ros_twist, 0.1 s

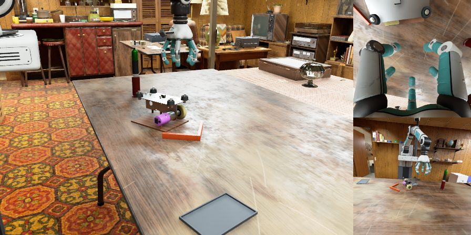R 695 199 217, 0 0 -100, 53 85 0, 90, tips 0 -53 146, 50 -16 147, 31 43 147, -31 43 147, -50 -16 147. Base. Camera 171 -961 437, 38 86 -35, 92 -40 0

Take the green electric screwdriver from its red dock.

twist: {linear: {x: -0.042, y: 0.145, z: 0.152}, angular: {x: -0.01, y: -0.02, z: 0.29}}
gripper: {position: 0.090}
thumb: {thumb_x: 0.000, thumb_y: 0.000, thumb_z: 0.000}
index: {index_x: 0.000, index_y: 0.000, index_z: 0.000}
middle: {middle_x: 0.000, middle_y: 0.000, middle_z: 0.000}
ring: {ring_x: 0.000, ring_y: 0.000, ring_z: 0.000}
little: {little_x: 0.000, little_y: 0.000, little_z: 0.000}
cmd_vel: {linear: {x: 0.000, y: 0.000}, angular: {z: 0.00}}
